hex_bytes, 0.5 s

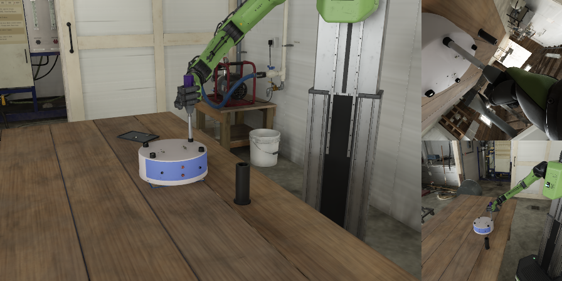R -120 270 1234, -76 14 -63, 65 17 -74, 0, tips 35 66 101, 20 38 68, 5 38 67, -9 33 64. Base. Camera 508, 0 31 95, 100 1 0

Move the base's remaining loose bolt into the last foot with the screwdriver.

7AE7FE7E97AD7F57F7FFF80080080080D7F57F4800800800800800800800800800
